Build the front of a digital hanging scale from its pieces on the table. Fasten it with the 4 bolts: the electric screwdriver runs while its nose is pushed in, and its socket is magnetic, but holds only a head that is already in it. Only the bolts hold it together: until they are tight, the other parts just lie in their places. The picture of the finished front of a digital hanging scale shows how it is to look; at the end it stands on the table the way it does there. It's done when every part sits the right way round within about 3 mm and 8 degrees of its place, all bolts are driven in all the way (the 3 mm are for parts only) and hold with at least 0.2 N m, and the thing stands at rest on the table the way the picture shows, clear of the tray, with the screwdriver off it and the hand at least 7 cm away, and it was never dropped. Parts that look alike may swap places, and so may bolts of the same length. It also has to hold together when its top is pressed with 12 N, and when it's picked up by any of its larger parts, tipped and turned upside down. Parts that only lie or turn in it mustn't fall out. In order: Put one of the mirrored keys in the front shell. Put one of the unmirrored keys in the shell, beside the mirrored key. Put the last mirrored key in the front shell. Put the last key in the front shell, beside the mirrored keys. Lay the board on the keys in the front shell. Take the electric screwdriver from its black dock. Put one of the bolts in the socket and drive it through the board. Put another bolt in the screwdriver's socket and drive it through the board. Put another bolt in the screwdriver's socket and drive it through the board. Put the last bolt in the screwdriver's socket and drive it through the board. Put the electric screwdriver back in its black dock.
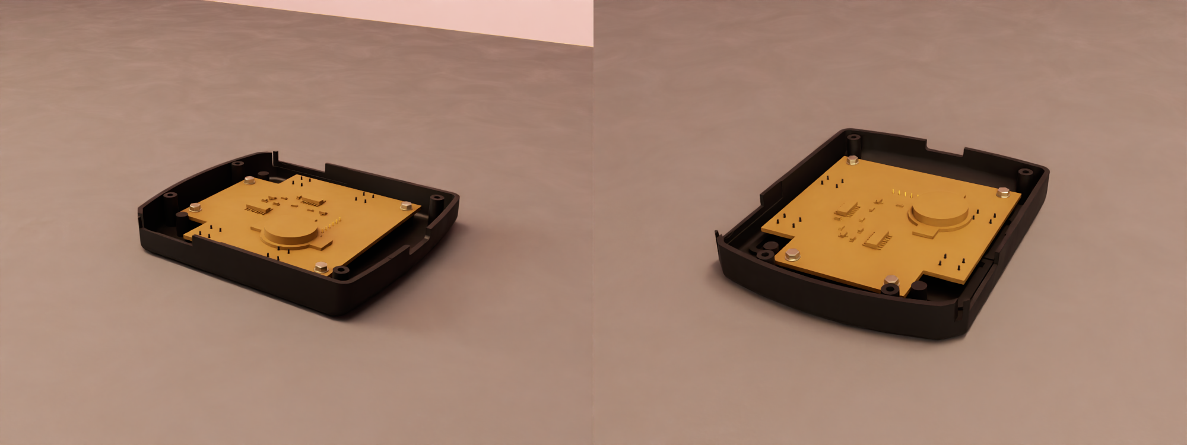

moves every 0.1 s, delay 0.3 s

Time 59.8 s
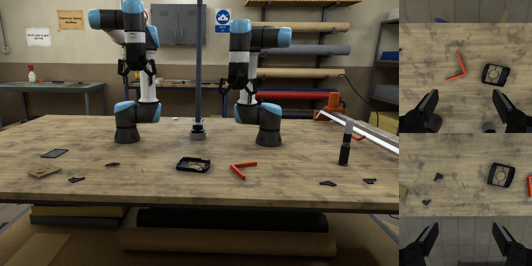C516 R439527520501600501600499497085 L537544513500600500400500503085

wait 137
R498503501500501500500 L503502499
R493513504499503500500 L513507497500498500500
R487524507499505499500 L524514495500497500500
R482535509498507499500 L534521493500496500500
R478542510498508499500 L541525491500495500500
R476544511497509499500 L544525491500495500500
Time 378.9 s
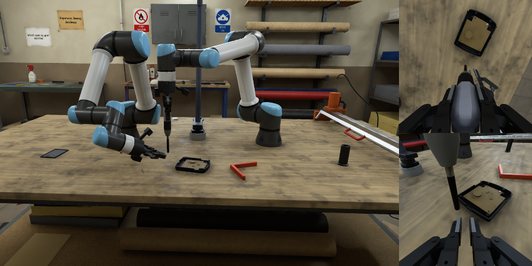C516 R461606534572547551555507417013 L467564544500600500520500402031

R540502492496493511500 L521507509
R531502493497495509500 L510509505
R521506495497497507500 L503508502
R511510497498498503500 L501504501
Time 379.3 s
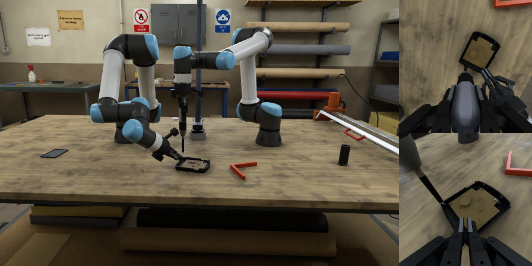C516 R481607530552561559564517425004 L483567551500600500523500403031

R503510500
R500504500
hold
hold
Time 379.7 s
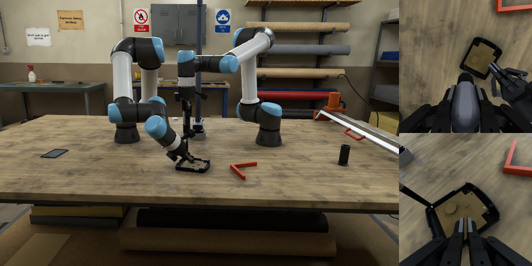C516 R491609528542568560567521429004 L486570552501600500523500403031

hold
hold
hold
hold
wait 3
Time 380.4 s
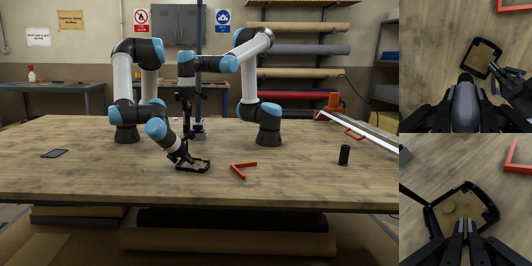C516 R491610528542568560567521429004 L486570552501600500523500403031

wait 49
L501502499
L501504499
L500504499
L500503500
L500503501
L500503500
L500502500
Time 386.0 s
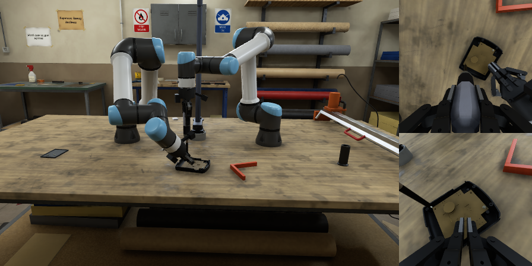C516 R491610528542568560567521429004 L486572552501600500523500403031

L500501500
L500501500
hold
hold
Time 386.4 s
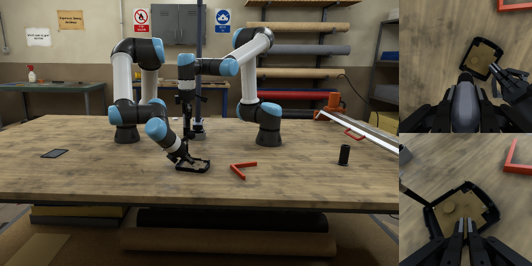C516 R491610528542568560567521429004 L486573552501600500523500403031

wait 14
L500500500
L500501500
L500502500
L500502500
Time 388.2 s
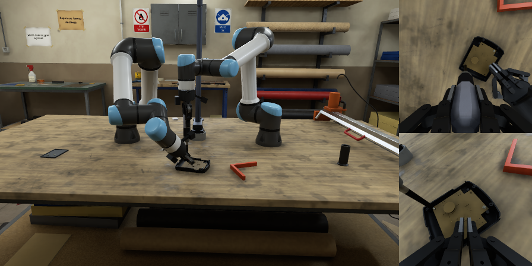C516 R491610528542568560567521429004 L486574552501600500523500403031

L500501500
L500501500
L500502500
L500502500
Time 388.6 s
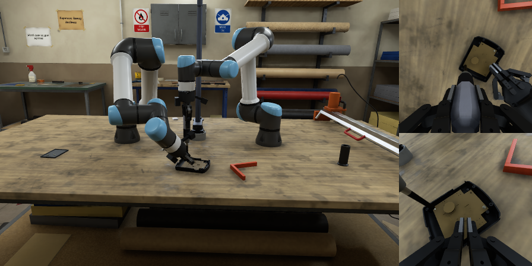C516 R491610528542568560567521429004 L486575552501600500523500403031

L500502500
hold
hold
hold
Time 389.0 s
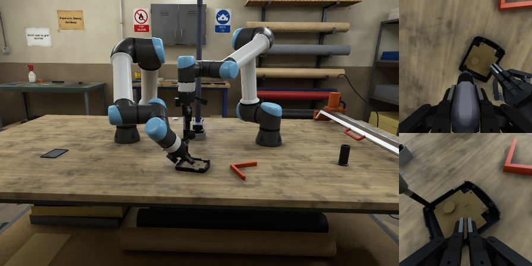C516 R491610528542568560567521429004 L486576552501600500523500403031

hold
hold
hold
hold
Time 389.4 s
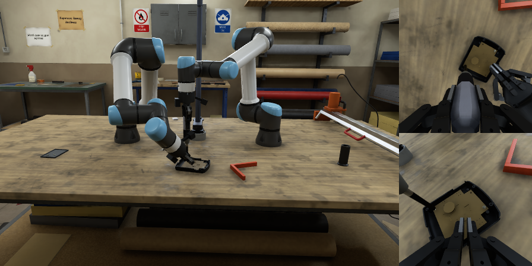C516 R491610528542568560567521429004 L486576552501600500523500403031

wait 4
R500503500
R499508499
R499511500
R500510500
R501507500
hold
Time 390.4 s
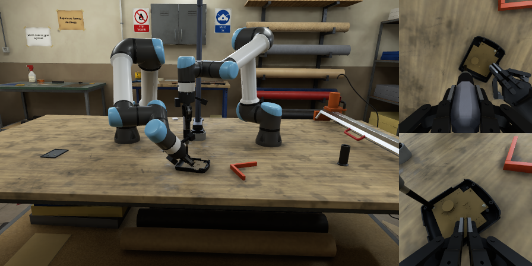C516 R491613528542568560567521429004 L486576552501600500523500403031

hold
hold
hold
hold
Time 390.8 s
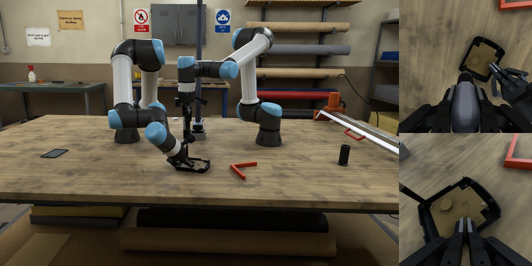C516 R491614528543568560567521429004 L486576552501600500523500403031

L500503500
L500505500
hold
L500504501
L500505501
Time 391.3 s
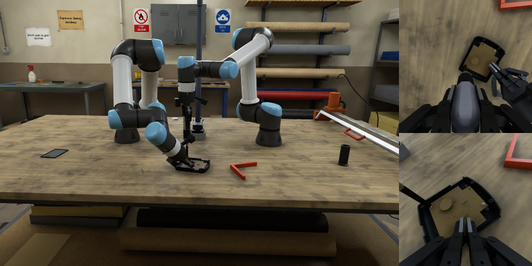C516 R491614528543568560567520429004 L486576552501600500523500403031

L501505500
L501505500
L500505500
L500505500
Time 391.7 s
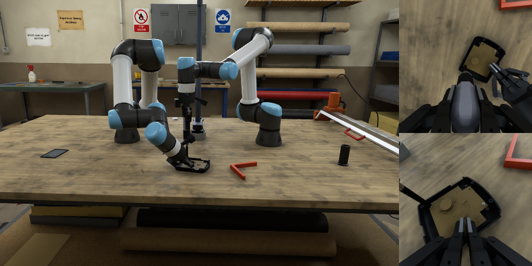C516 R491614528543568560567520429004 L486577552501600500523500403031

L500506500
hold
hold
hold
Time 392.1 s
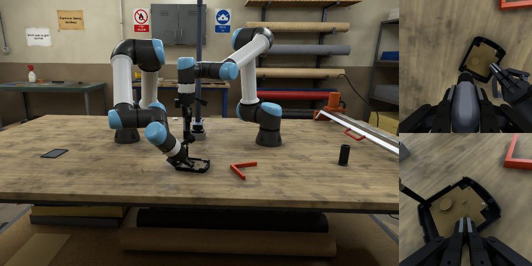C516 R491614528543568560567520429004 L486577552501600500523500403031

L500506501
hold
hold
L501506500
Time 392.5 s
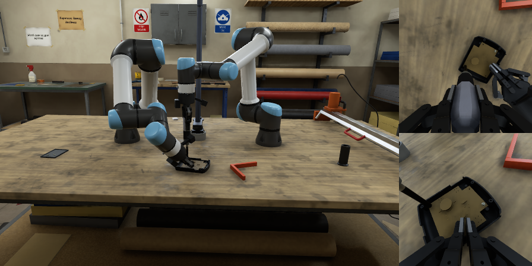C516 R491614528543568560567520429004 L486577552501600500523500403031

hold
hold
L500506501
hold
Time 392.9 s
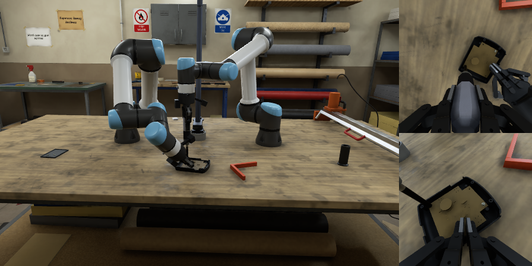C516 R491614528543568560567520429004 L486578552501600500523500403031

hold
L500506500
hold
hold
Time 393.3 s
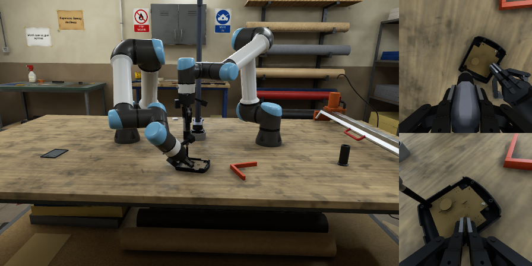C516 R491614528543568560567520429004 L486578552501600500523500403031

hold
L501506501
hold
L500506500
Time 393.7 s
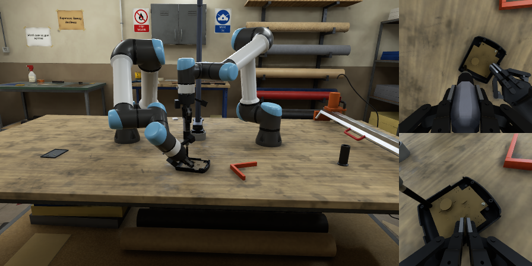C516 R491614528543568560567520429004 L486578552501600500523500403031

L500506500
hold
hold
hold
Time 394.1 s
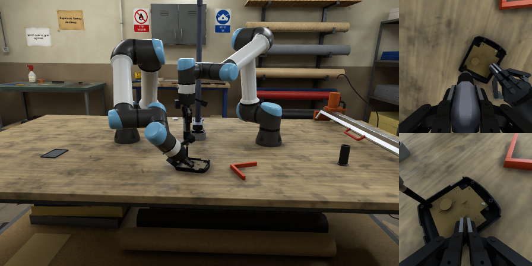C516 R491614528543568560567520429004 L486578552501600500523500403031

hold
hold
hold
hold
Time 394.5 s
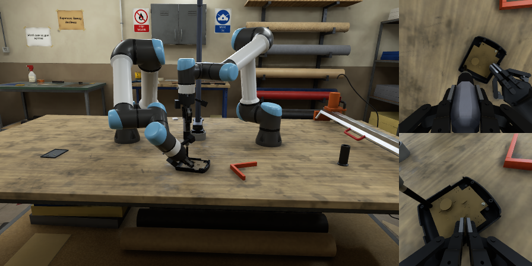C516 R491614528543568560567520429004 L486578552501600500523500403031

hold
hold
hold
hold
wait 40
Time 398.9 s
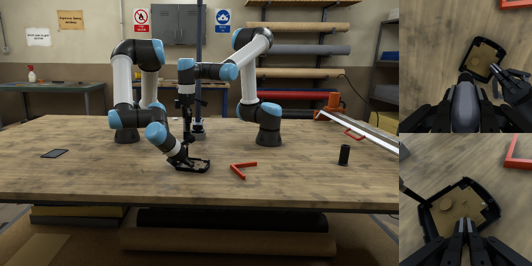C516 R491614528543568560567520429004 L486578552501600500523500403031

hold
L500502500
L500498500
L500494500
L500491500
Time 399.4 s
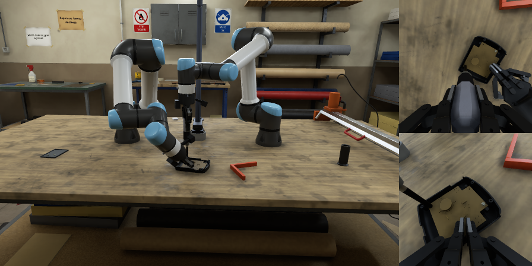C516 R491614528543568560567520429004 L486578552501600500523500403031

L500487500
L500486500
R499503502 L500491501
R499502502 L500493502
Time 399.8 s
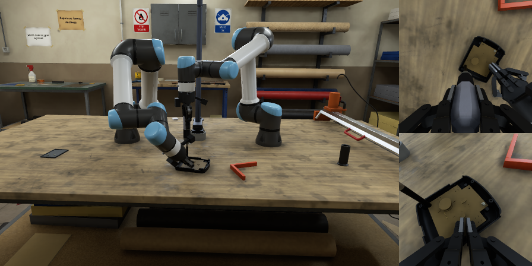C516 R491614528543568559567520429004 L486575552501600500523500403031

R499501501 L498484503
R500498500 L494476507501504501500
R500495500 L486476517502515501500
R499490500 L478482524501526500500
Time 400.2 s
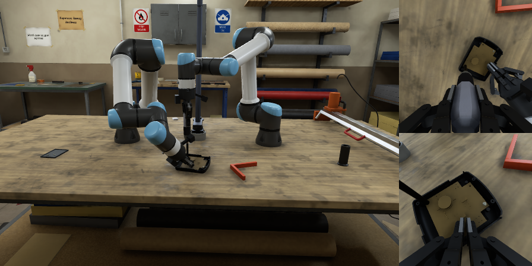C516 R491613528543568560567520429004 L486572552502600499523498403031

R497483500 L472486530500532500500
R492481502498499499500 L470487531500533500500
R479486505493496494500 L472487529501530500500
R467494508488492490500 L476489524501525500500
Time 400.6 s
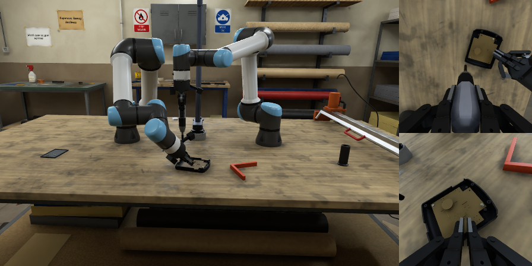C516 R491610528542568560567521429004 L479563560501600499495499400031

R458499511485490488500 L483492517500519500500
R453500512483489488500 L489495511500512500500
R452500512482489489500
R453500513483489490500 L499499501
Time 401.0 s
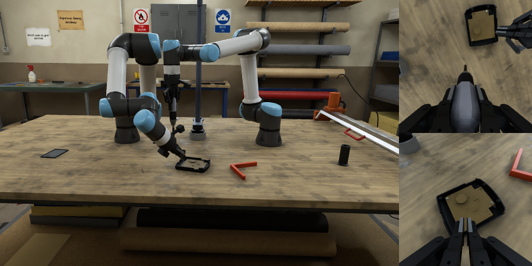C516 R480605530545571554574504433004 L467558572501600499454500411031

R452500513483488492500
R452500513482487493500
R452500513482487494500
R452500512483487495500
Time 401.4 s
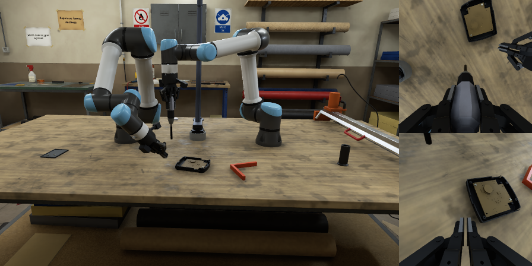C516 R459606535551575542582474449004 L465558574501600499448500415031

R452499512483487496500
R451499512483487497504
R451499513483486498500
R452500513484485499504
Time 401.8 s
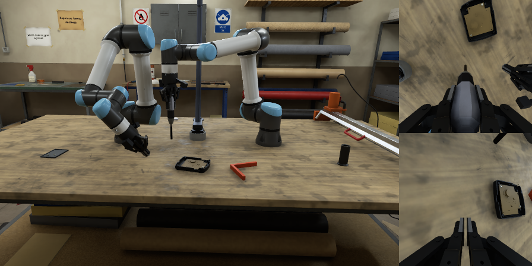C516 R437605540552580530585454475004 L465558573501600499448500415031

R451500512484485499500
R451500512485486500500
R451501512485486502500
R450501512485485503500
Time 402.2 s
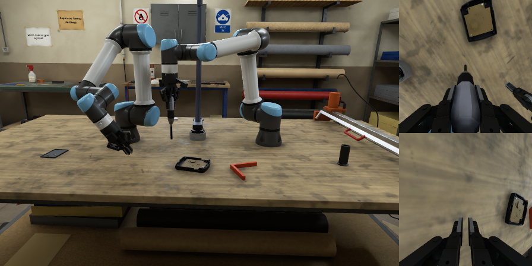C516 R416605546551584519584447506009 L465558573501600499448500415031

R451500512487485503500
R451499510487485503500
R450500510487484504500
R450501511488484505500
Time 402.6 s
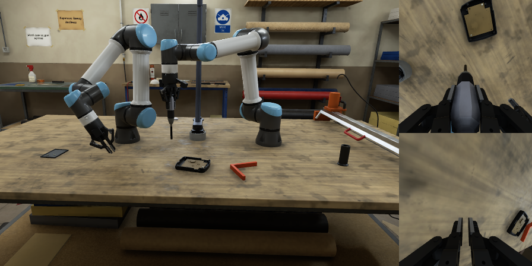C516 R394606550548587508580453536009 L465558573501600499448500415031

R452500512489485505500
R451499512490484506500
R451499512491484506500
R451499512491484506500
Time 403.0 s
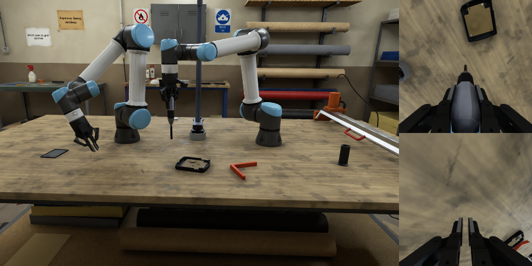C516 R373606555543590500571466562009 L465558573501600499448500415031

R450499513491484507500
R449498513492484507500
R450499512493484507500
R455500510494484507500
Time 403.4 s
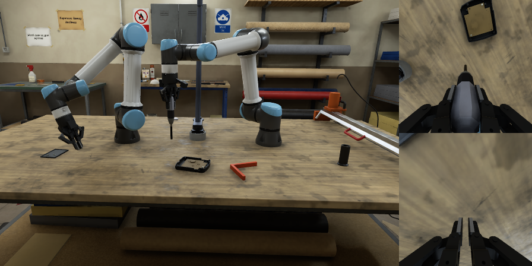C516 R351605560536593495555483582009 L465558573501600499448500415031

R462501509496486506500
R470502507497489505500
R483508505
R492511502
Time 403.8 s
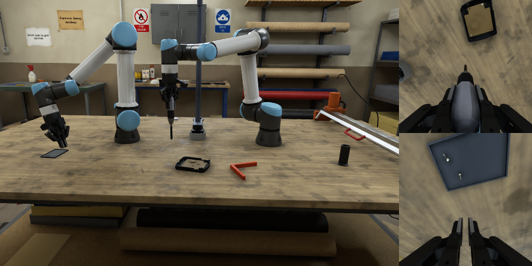C516 R331605565528596492535498594009 L465558573501600499448500415031

R498507501500500501500
R499502500
hold
hold
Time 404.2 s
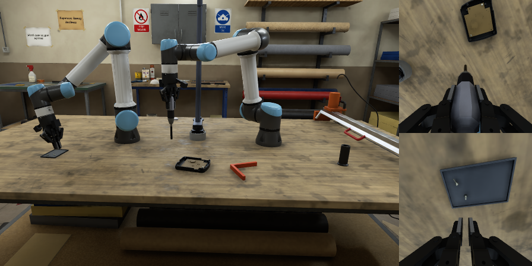C516 R324609567526596492528500596009 L465558573501600499448500415031

hold
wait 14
R498502501
R493508503
R490512504
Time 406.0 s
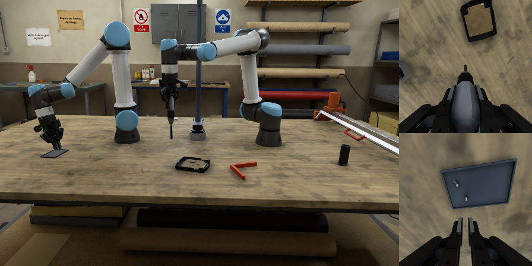C516 R324609566525596492528501596009 L465558573501600499448500415031

R490511503
R493508501500499500500
R497507500
R500507500
